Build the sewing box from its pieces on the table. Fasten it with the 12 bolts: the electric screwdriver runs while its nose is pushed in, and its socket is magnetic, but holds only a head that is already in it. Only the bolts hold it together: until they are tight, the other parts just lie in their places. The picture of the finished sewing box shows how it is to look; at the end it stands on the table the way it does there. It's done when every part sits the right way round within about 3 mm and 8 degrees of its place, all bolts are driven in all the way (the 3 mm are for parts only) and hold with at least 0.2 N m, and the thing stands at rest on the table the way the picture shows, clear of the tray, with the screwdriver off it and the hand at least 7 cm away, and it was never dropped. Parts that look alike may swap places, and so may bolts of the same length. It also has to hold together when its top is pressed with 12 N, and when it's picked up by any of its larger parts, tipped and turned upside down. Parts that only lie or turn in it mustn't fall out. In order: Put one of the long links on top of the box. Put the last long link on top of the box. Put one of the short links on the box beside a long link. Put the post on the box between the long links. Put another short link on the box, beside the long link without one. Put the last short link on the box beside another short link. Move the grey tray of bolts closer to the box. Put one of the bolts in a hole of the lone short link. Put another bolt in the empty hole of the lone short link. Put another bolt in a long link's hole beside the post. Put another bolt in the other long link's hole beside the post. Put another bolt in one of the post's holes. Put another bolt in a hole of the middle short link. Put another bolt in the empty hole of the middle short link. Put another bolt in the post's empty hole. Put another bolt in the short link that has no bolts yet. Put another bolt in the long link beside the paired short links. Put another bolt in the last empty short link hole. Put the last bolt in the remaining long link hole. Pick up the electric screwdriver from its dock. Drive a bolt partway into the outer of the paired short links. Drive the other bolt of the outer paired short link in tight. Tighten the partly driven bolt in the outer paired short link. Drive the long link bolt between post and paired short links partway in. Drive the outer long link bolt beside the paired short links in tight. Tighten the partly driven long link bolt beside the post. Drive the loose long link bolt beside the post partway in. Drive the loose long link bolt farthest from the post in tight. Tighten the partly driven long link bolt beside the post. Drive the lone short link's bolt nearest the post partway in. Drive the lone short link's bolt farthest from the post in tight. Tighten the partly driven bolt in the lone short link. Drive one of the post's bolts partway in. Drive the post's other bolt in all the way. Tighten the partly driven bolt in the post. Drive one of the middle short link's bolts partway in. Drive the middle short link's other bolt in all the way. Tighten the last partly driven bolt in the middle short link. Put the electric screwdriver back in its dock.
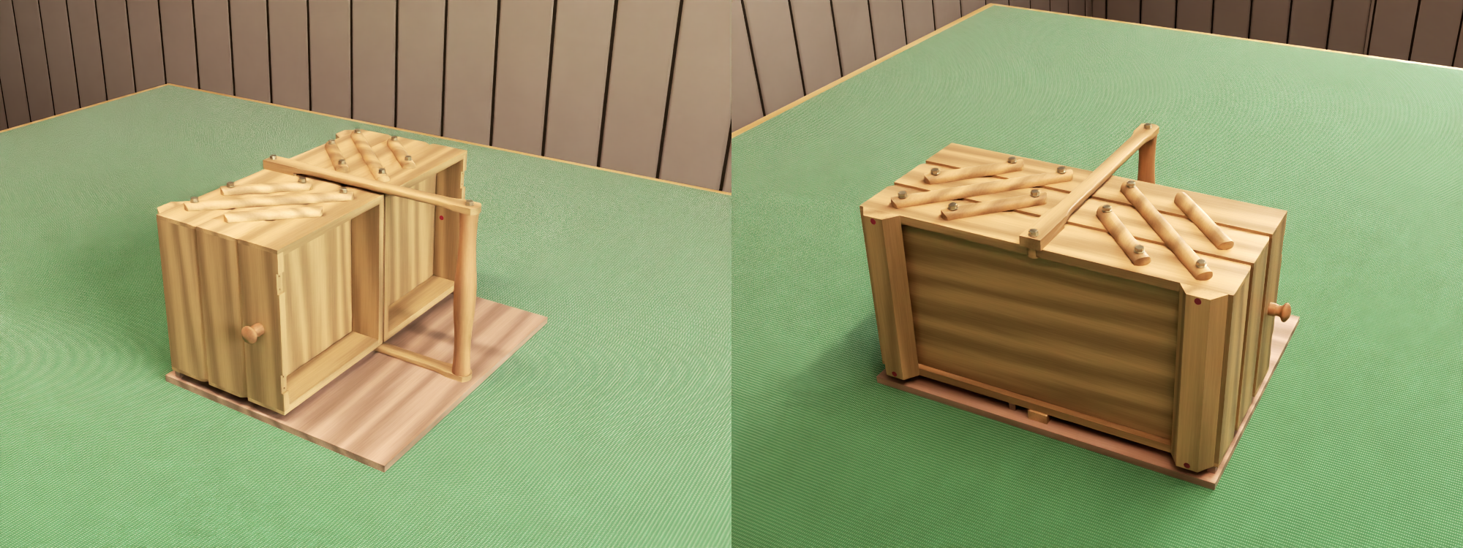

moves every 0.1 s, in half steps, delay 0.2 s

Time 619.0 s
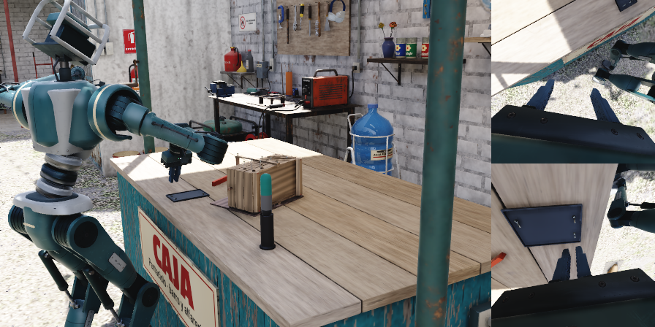C514 R424633729477593527421499439012e469588645 L334584798533594491475500403069e251550772

R491514502501504502500e479538497
R490522504503504500500
R488540505503506500500e476536494
R490548506501506502500
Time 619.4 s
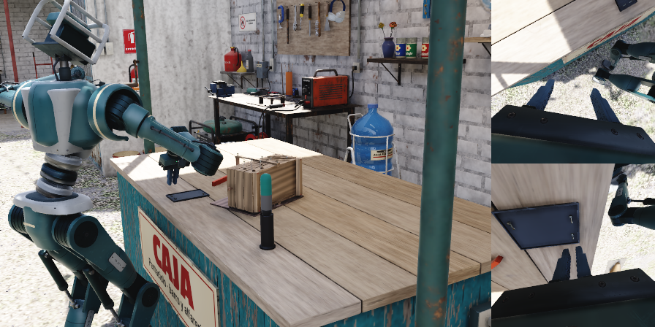C514 R422636730478593529419499442012e464595644 L334584798533594491474500403069e251550772

R494540502
R500526500
R500518500
R501514502
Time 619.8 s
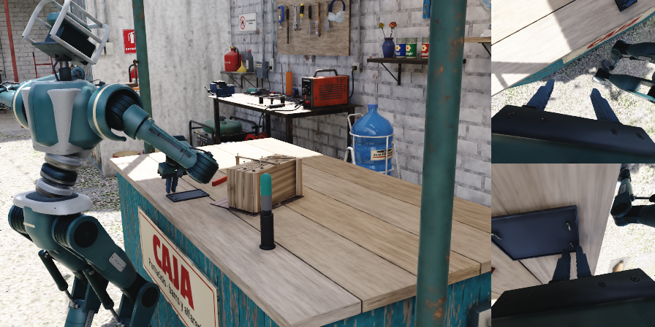C514 R421644731478593530417498444012e461600643 L335584799533594491474500403069e251550772

R504508505
R507504505
R510500505
R510500505
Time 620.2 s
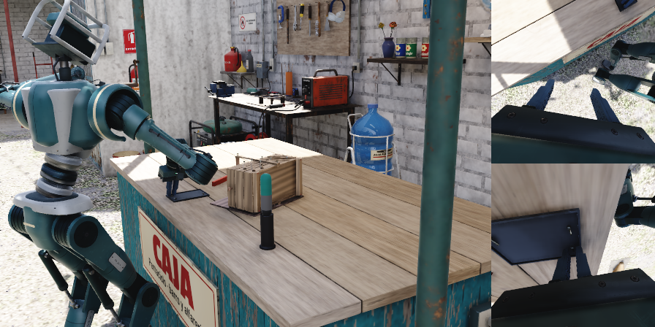C514 R421646731478593530417498444012e461600643 L334584798533594491474500403069e251550772

R510498505
R505494503
R501488502500496500500
R497482497500488500500
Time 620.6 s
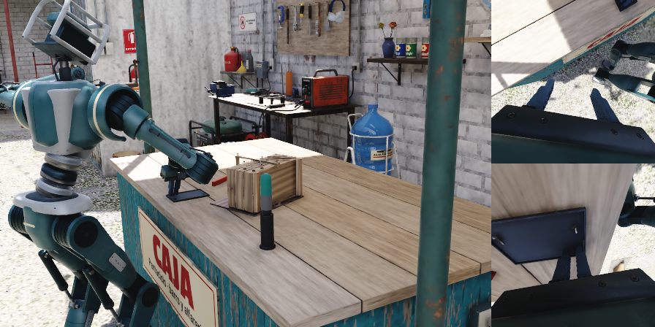C514 R423646732478593530417498444012e461600643 L334584799533594491474500403069e251550772

R496480495500478500500
R496482495500474500500
R497488497500478500500
R497492497500486500500
